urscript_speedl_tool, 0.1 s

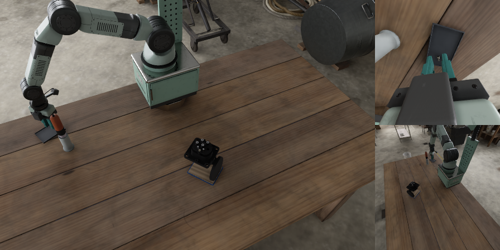R -597 1059 869, 0 100 1, -95 0 30, 22. Camera 1113, 1 77 64, 100 -2 0

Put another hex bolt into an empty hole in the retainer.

speedl(in_tool([0.000, 0.000, 0.000, 0.00, 0.00, 0.00]), a=5)
rq_move(194)
